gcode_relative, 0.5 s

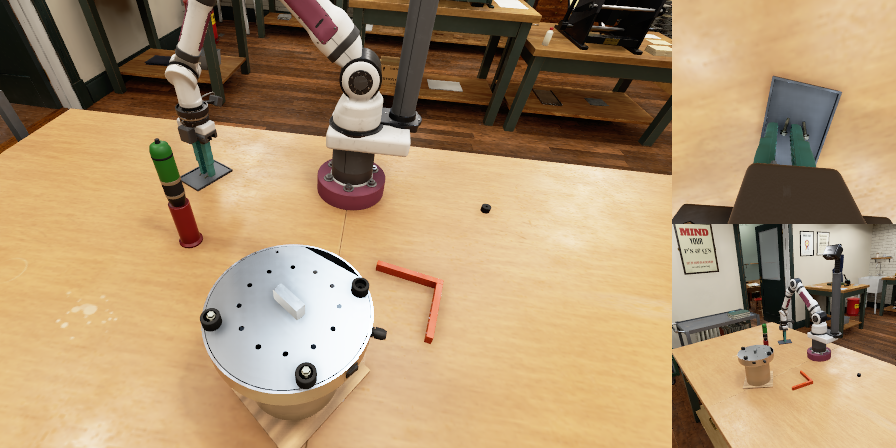R 24 -367 24, 0 0 -100, -35 -94 0, 14. Camera 715 33 552, -72 -6 -69, -13 99 5

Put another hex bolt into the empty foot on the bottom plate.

G91 G1 X-12.7 Y-12.2 Z3.1 A0.0 B-0.1 C7.2 S16.4
